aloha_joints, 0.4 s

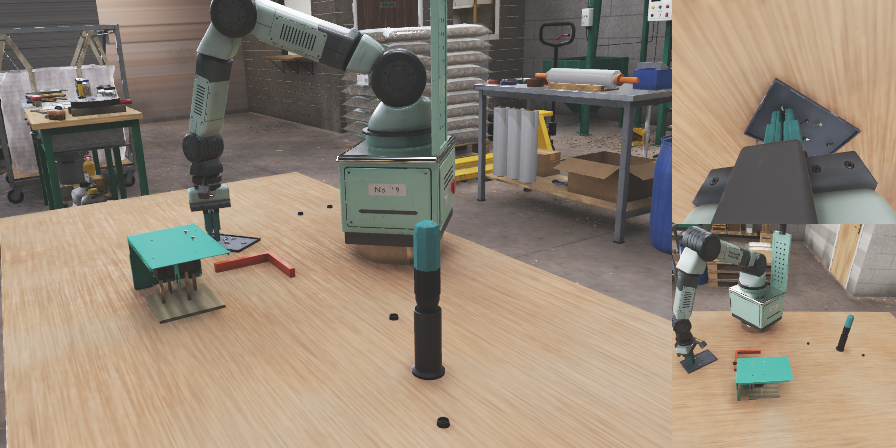R joints -12 60 -10 103 27 20 38, 466 8 15, 0 0 -100, -83 -56 0, 6. Camera -294 1335 479, 30 -91 -29, -95 -30 -5
[-0.217, 1.044, -0.178, 1.797, 0.470, 0.341, 0.658, 0.06]

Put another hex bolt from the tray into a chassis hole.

[-0.226, 1.009, -0.190, 1.814, 0.465, 0.362, 0.663, 0.04]
